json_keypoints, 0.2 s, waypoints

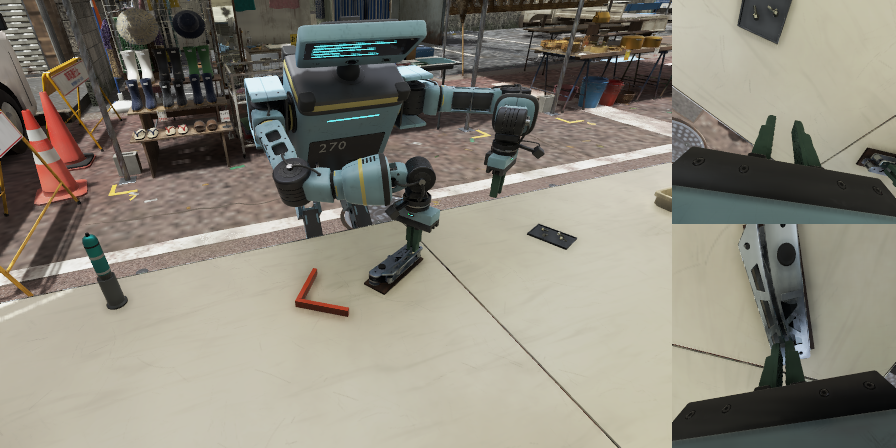R 528 33 821, 0 0 -100, -86 -50 -1, 6. L 456 340 893, 0 0 -100, 53 -85 0, 24. Base. Camera 1265 -419 1413, -81 26 -52, 32 95 -3
{"right": {"points": [527.4, 32.3, 940.6, 539.2, 39.1, 820.7, 516.8, 26.0, 820.5]}, "left": {"points": [456.0, 339.9, 1012.6, 468.0, 321.3, 892.7, 444.8, 358.4, 892.6]}, "base": [0.0, 0.0, 0.000]}

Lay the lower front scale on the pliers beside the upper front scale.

{"right": {"points": [525.7, 31.1, 933.4, 535.2, 36.3, 813.5, 517.6, 26.2, 813.4]}, "left": {"points": [456.0, 340.1, 1013.2, 468.0, 321.0, 893.3, 444.7, 358.3, 893.1]}, "base": [0.0, -0.2, 0.000]}
